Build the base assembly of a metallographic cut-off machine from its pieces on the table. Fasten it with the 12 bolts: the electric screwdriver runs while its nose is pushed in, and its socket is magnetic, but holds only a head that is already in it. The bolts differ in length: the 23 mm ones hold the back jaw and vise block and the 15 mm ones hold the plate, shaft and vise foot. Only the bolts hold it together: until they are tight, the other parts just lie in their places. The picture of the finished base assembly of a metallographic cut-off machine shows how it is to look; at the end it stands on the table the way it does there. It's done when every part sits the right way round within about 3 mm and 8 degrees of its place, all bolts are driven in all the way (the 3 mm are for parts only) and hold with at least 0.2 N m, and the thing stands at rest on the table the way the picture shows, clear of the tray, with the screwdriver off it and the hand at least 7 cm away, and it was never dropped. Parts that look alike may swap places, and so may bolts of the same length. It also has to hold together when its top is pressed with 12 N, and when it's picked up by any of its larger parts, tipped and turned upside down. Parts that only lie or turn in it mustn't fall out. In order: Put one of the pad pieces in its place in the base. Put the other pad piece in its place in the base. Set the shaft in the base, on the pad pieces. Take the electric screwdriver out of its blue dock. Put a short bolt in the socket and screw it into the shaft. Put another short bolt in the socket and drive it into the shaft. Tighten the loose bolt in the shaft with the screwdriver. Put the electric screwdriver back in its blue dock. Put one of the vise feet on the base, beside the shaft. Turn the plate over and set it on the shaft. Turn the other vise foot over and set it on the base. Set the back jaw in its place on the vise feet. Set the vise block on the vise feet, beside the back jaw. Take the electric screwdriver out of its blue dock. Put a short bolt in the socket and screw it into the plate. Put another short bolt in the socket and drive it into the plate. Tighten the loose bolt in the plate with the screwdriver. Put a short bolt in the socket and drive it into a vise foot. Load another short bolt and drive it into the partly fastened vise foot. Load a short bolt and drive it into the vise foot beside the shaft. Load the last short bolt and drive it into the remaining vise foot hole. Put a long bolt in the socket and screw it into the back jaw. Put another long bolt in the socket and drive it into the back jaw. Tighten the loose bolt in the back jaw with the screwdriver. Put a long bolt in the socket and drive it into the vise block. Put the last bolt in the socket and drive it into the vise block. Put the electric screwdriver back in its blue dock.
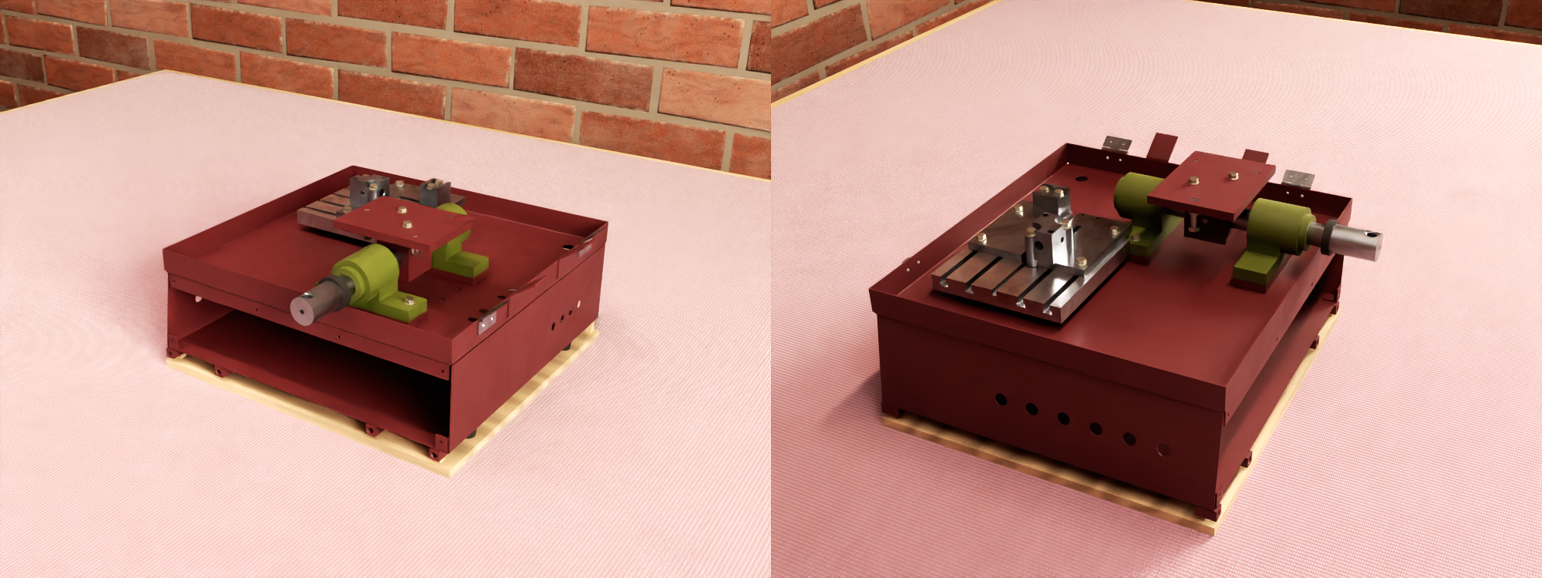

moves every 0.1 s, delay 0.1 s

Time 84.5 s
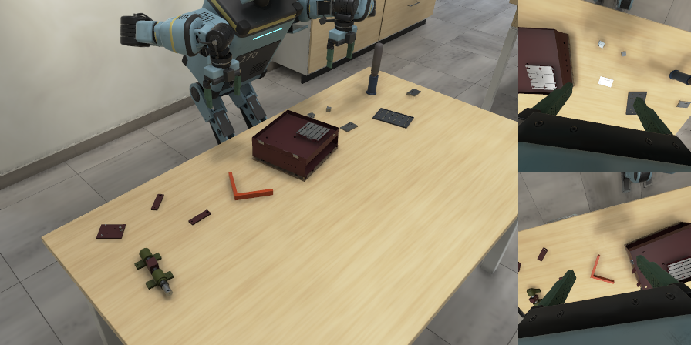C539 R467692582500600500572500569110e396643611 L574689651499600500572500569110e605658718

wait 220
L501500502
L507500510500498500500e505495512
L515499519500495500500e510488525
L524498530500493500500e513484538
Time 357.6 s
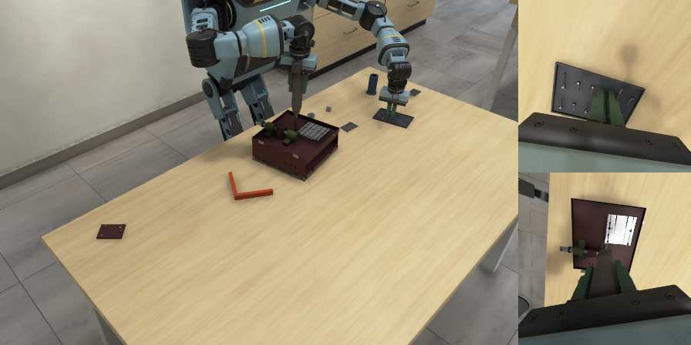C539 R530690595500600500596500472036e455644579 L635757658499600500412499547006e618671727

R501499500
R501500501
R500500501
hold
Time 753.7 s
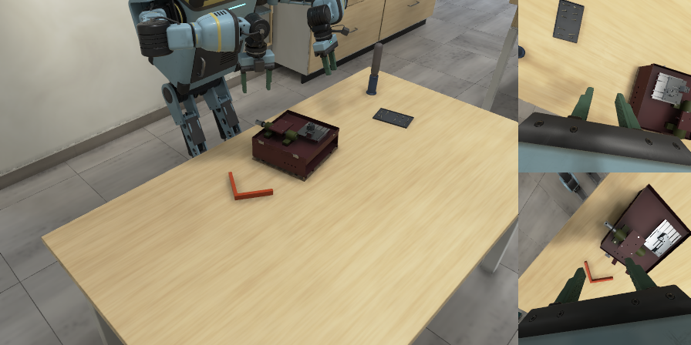C539 R496688593500600500597500524073e421632569 L569700654526595483446500416040e579654734

R503500502500502499495 L526486541506500509500
L527486541506500509500e496490536
L527487541506500509500
L527487541506499509500
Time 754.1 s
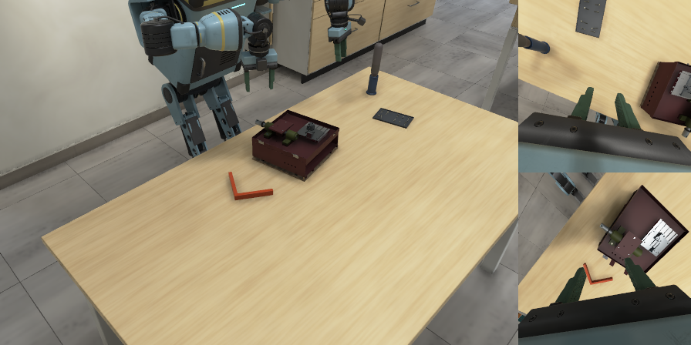C539 R497687594501600500598500521070e424632569 L580694672513599491446499416040e578650752

L524488538506499509500
L519490529505500507500
L513494520503500504500
L507497510502500502500
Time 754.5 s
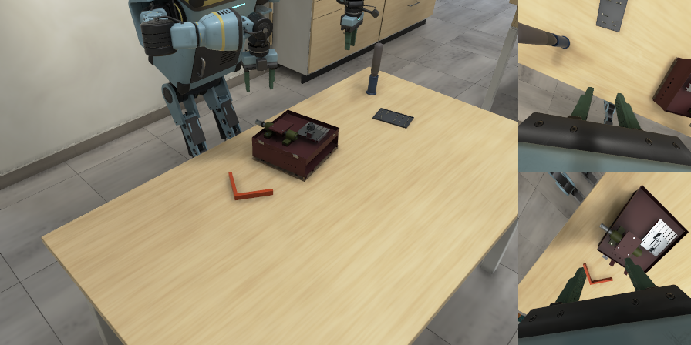C539 R497687594501600500598500521070e424632569 L590689687501600499447499415040e575648762

hold
hold
L500500500
hold
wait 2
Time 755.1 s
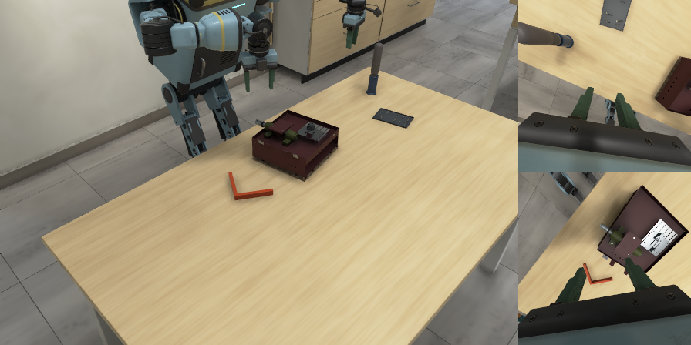C539 R497687594501600500598500521070e424632569 L591688689500600500447500415040e575648763

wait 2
B500502500
B500504500
B500507500
B500509500
B500511500
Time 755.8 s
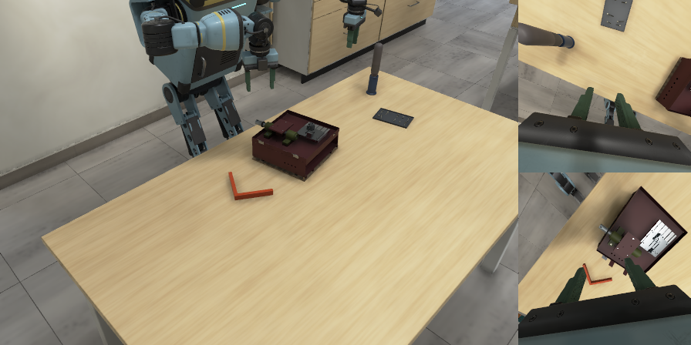C539 R498688595501600500598499521070e425632570 L592688690500600500447500415040e576648764

B501514500
B501516500
B500519500
B500521500
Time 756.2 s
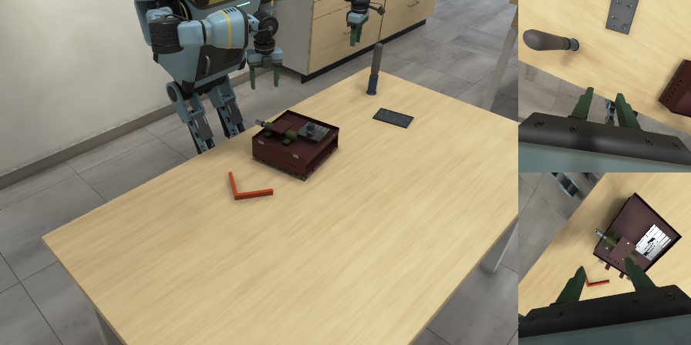C539 R503687599501600500598499521070e430632574 L596688693500600500447500415040e581648768

B500523500
B501525500
B501527500
B501528500
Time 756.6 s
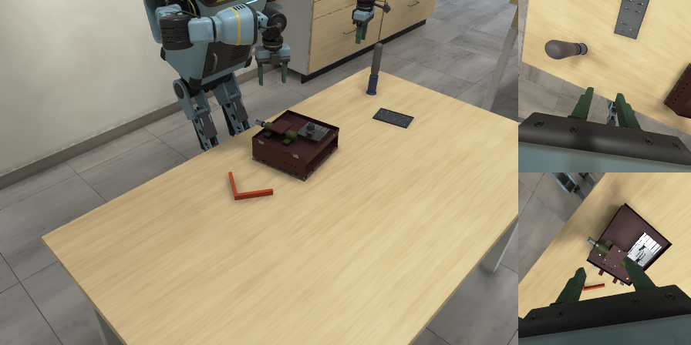C539 R510687606501600500598499521070e437632581 L603688701500600500447500415040e588648775

B500530500
B500532500
B501534500
B501535500
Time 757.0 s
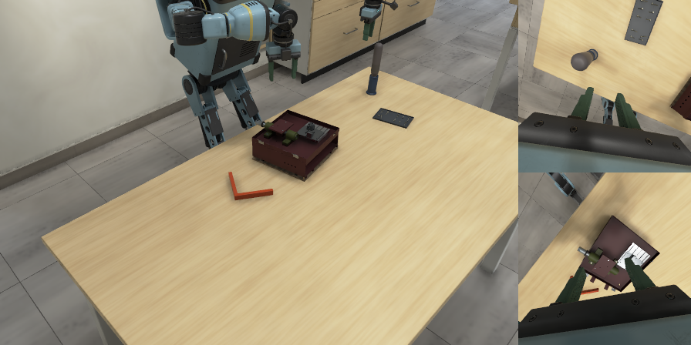C539 R519688615501600500598499521070e446632590 L612688709500600500447500415040e597648784

B501536500
B501537501
B501538501
B501538500
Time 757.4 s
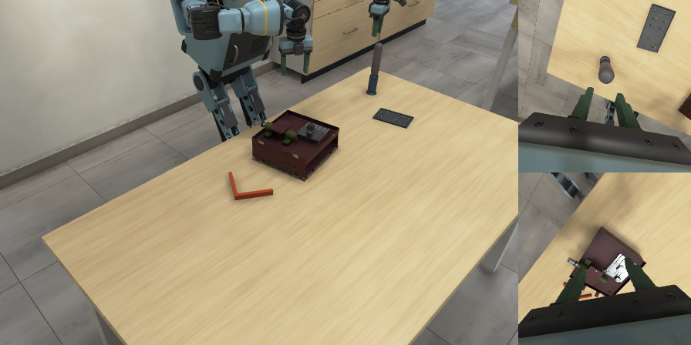C539 R531688626501600500598499522070e457632601 L624688720500600500447500415040e608648795

B501539500
B501540500
B501540500
B501540500
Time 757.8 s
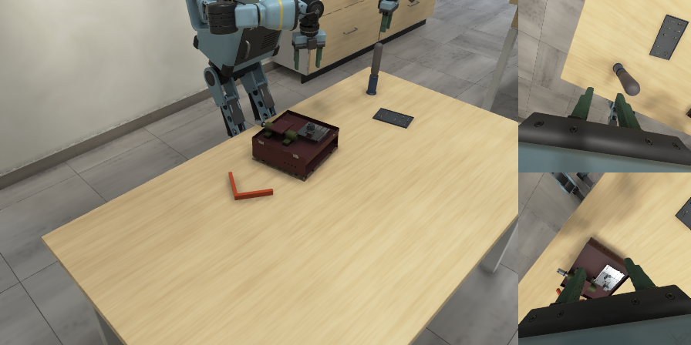C539 R543688638501600500598499522070e470632613 L636688732500600500447500415040e621648807

B500540500
B500540500
B501540500
B501539500
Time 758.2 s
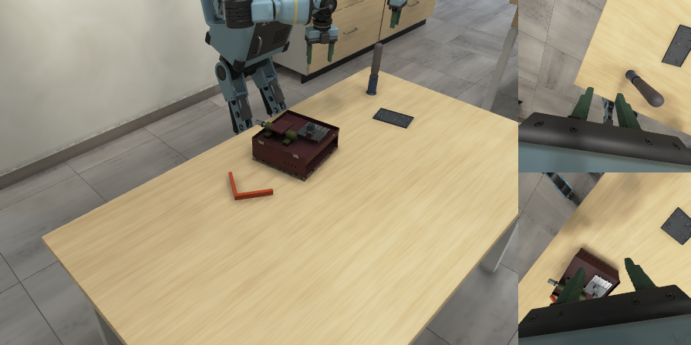C539 R556688650500600500598500522070e482632625 L649688745500600500447500415040e633648819

B501539500
B501538500
B501537500
B501535500
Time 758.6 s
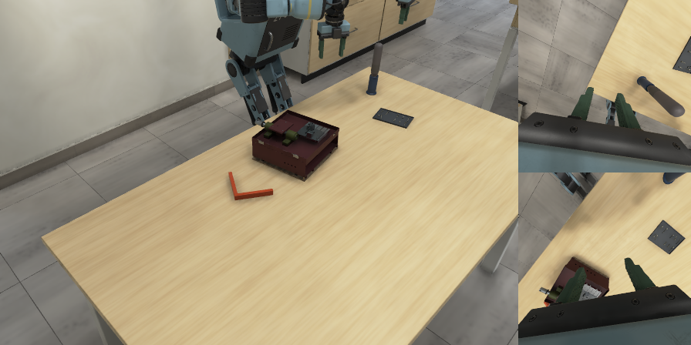C539 R568688662500600500598500522070e495632637 L661689756500600500447500415040e645648831

B501534500
B501533500
B500532500
B500530500
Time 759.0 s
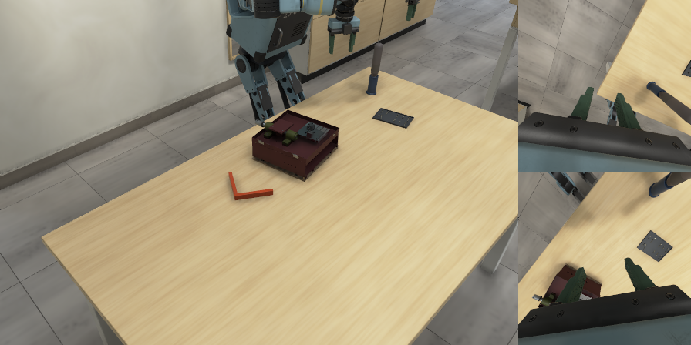C539 R579688672500600500598500522070e506632647 L672688767500600500447500415040e656648841

B501529501
B501527501
B501524500
B500522500
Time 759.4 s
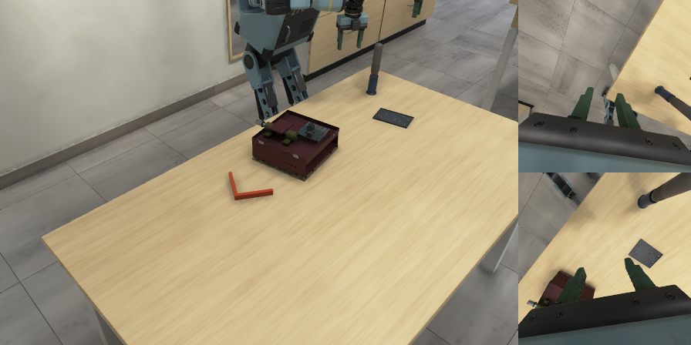C539 R588687681501600500598500522070e515632656 L681688776500600500447500415040e665648850

B500521500
B500518500
B501516500
B501514500
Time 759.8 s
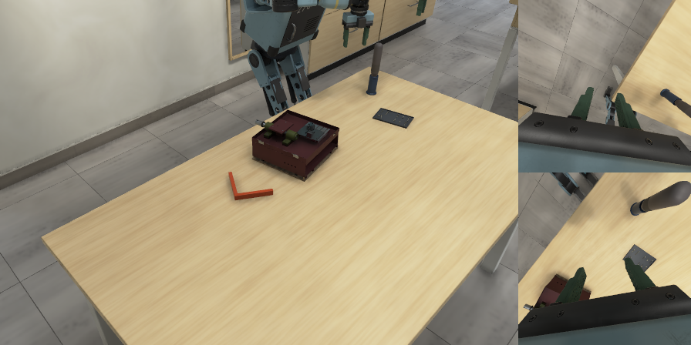C539 R594687688500600500598500522070e521632662 L688688782500600500447499415040e672648856

B500511500
B500508500
B500506500
B500504500
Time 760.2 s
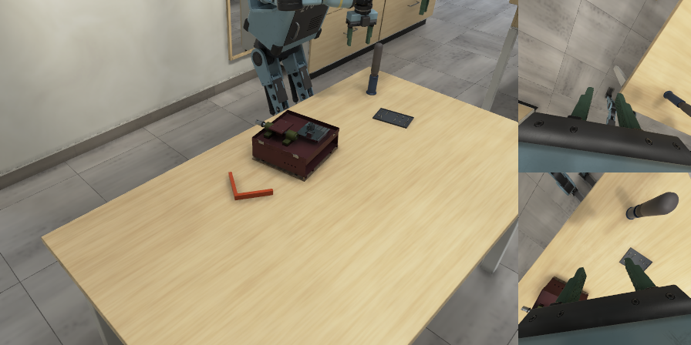C539 R598687691500600500598500522070e525632665 L691689785500600500447499415040e675648860

hold
hold
hold
hold
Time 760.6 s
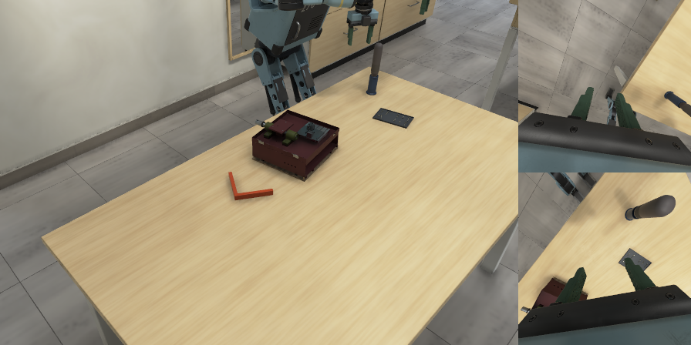C539 R599687692500600500598500522070e526632666 L692689786500600500447500415040e676648860

hold
hold
hold
hold
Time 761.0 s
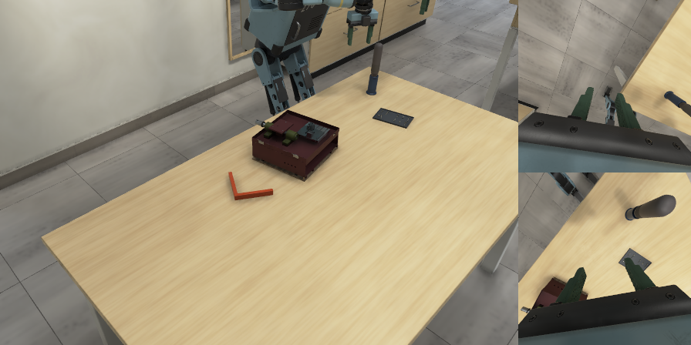C539 R599687691501600500598500522070e526632666 L692688786500600500447500415040e676648860

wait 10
R501500501
R507501506500504500500
R515501513500508500500
R525502522500511500500
R532502528500515500500
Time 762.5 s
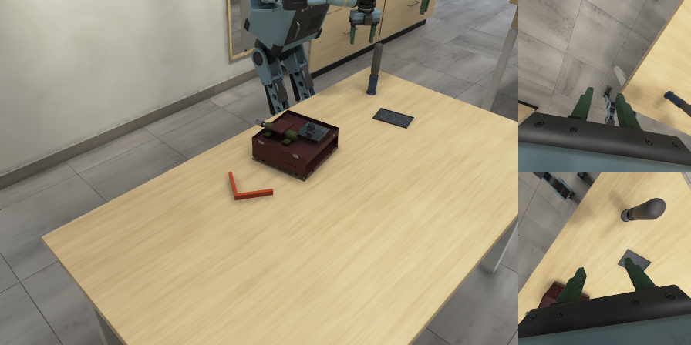C539 R603688695500600500599500514070e530632667 L692688786500600500447500415040e676648860

R535501531500517500500e540495517
R535500531500518500500
R532500529500517500500
R528501527500515499500
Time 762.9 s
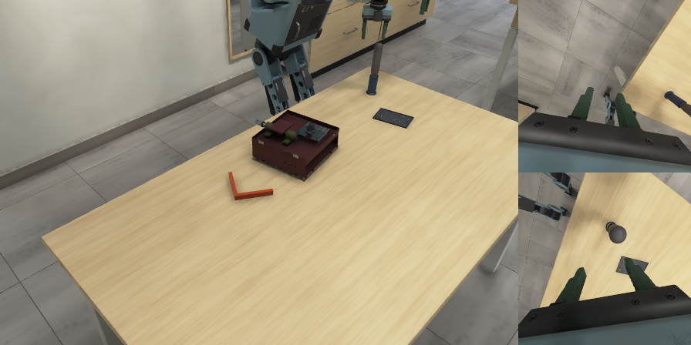C539 R618688709500600500599500488070e547630674 L692689786500600500447500415040e676648860

R522502521500511499500
R516502515500508499500
R508501507
R503500502500501500500
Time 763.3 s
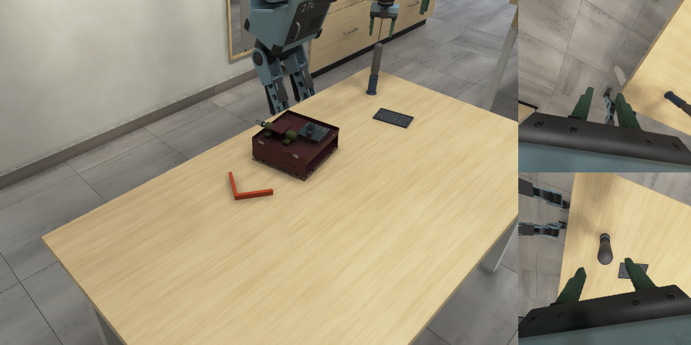C539 R627689717500600500596500473070e558631681 L692688786500600500447500415040e676648860

hold
hold
hold
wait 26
R500502500500500500494
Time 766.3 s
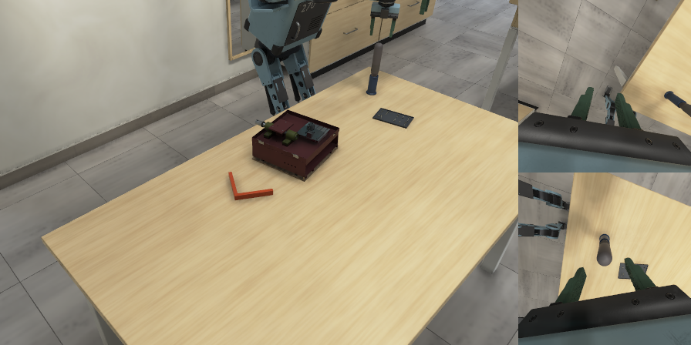C539 R627689717500600500596500473070e558631682 L692688786500600500447500415040e676648860

R499510499e499501499
R499520498500500500495
R500531498
R501538498
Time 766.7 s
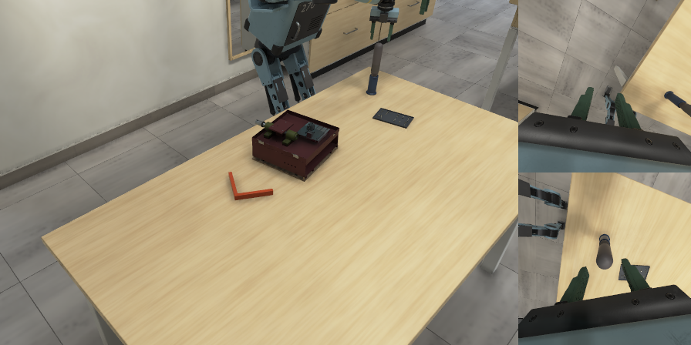C539 R627695717500600500596500473059e558632682 L692688786500600500447500415040e676648860

R501538500
R501532501
R500524501
R499518501e501506501
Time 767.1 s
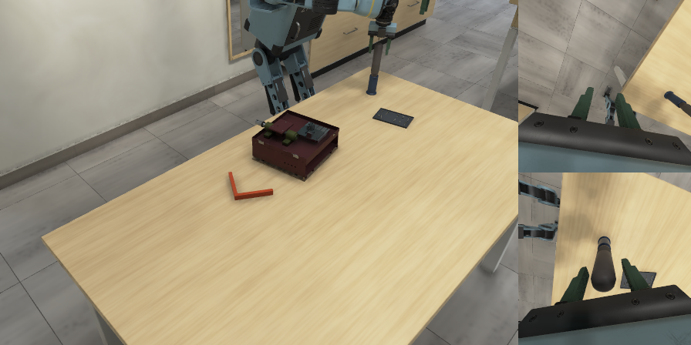C539 R627710716500600500596500473059e560641681 L692688786500600500447500415040e676648860

R499512500
R499509500
R499507500
R500504500
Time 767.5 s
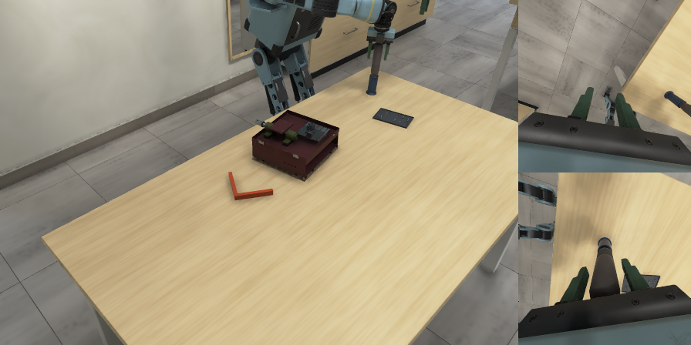C539 R627715717500600500596500473059e560643681 L692689786500600500447500415040e676648860

hold
hold
R500500500500500500460
R500500500500500500460
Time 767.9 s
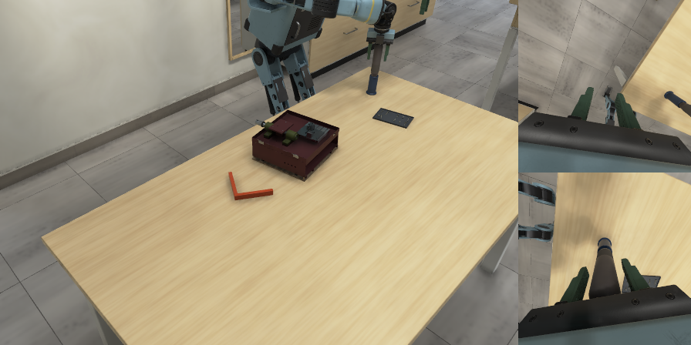C539 R627716717500600500596500473058e560644681 L692688786500600500447500415040e676648860

R500500500500500500460
R500500500500500500463
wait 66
L500500500500500500503
R500494500 L498500494
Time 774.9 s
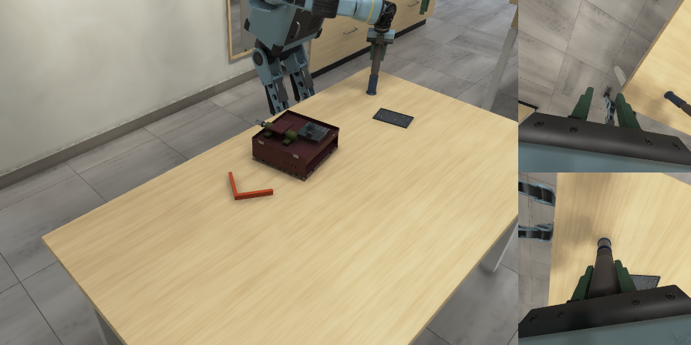C539 R627716717501600500596499473036e560644681 L692688786500600500447500415040e676648860

R499486500 L494500485500500500494
R500472500 L489499474
R501461500 L485498465500500500496
R501455500 L482499459
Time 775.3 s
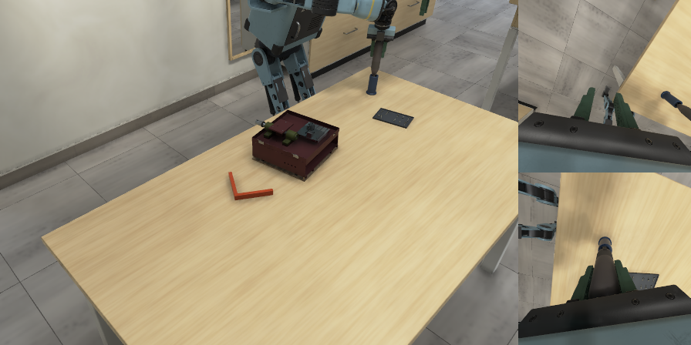C539 R627710717500600500596500473036e560641681 L690688780500600500447500415035e678648855

R500454500e496474502 L481501457500501500497
R496458498 L481502457
R491464494 L481501458500500500497
R487477491 L482501460
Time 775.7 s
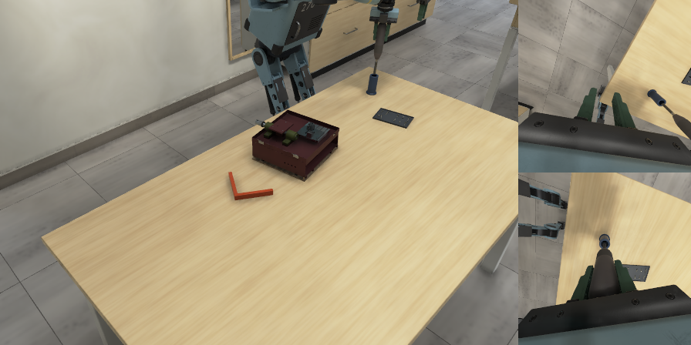C539 R626692716500600500596500473036e558631681 L682688762499600500446500416029e680648837

R487489491 L484500463499501500500
R492497495 L487500469
R497499498 L491500478
L495500487
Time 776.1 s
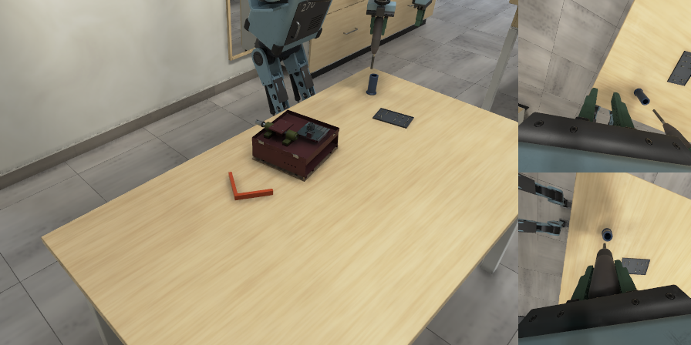C539 R621686713500600500596500473036e552628678 L675689746499600500446500416026e679649822

L498500495500500499503
hold
L500500500500500500496
L500500500
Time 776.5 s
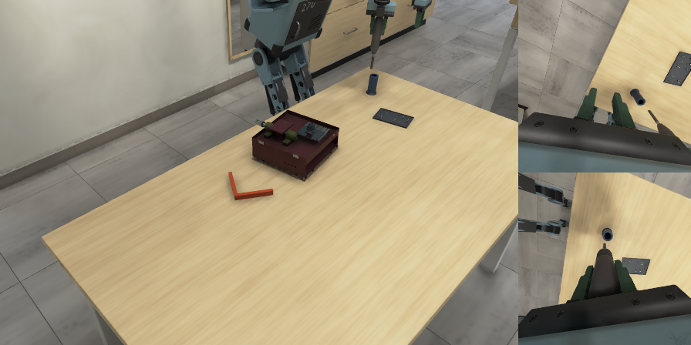C539 R621686713500600500596500473036e552629678 L674688742500600500446500416029e678648818

hold
L499500501500500500506
hold
L500500500
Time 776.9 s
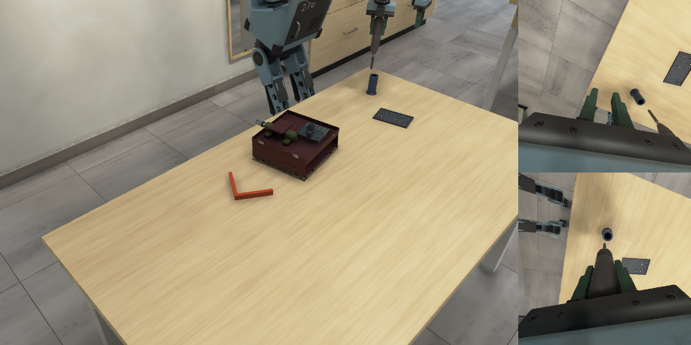C539 R621686713500600500596500473036e552629678 L674688742500600500446500416025e678648818

hold
L500500500
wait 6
B501497500
B501494500
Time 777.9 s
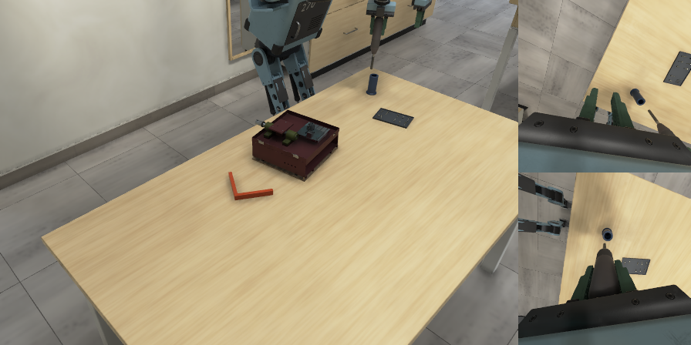C539 R621686713500600500596500473036e552629678 L674688742500600500446500416025e678648818

B502490500
B503487500
B504483500
B505480500
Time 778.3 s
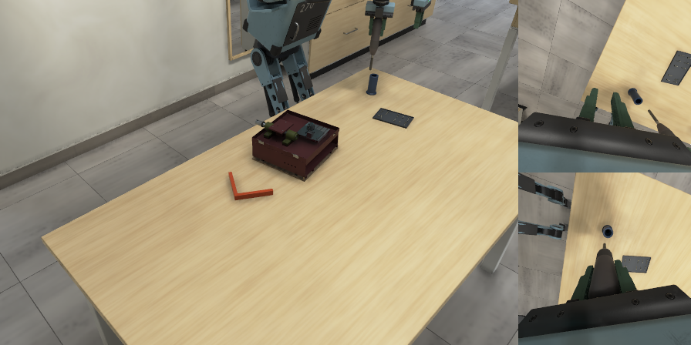C539 R619686710500600500596500473036e550629675 L672688739500600500446500416025e676648815

B506477500
B506474500
B506471500
B507469500
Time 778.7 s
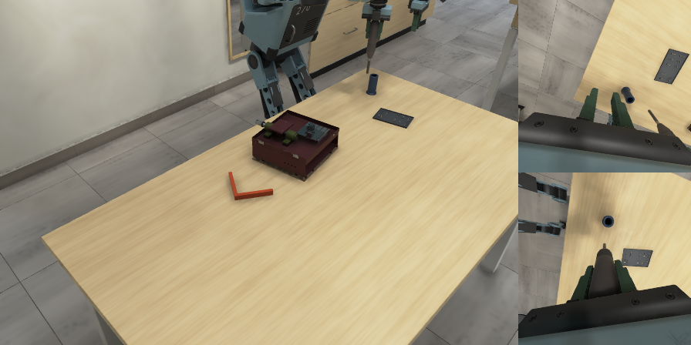C539 R614686701500600500596500473036e545629666 L666689730500600500446500416025e671648806

R499498500 B508467500
B508466500
B508464500
B509463500
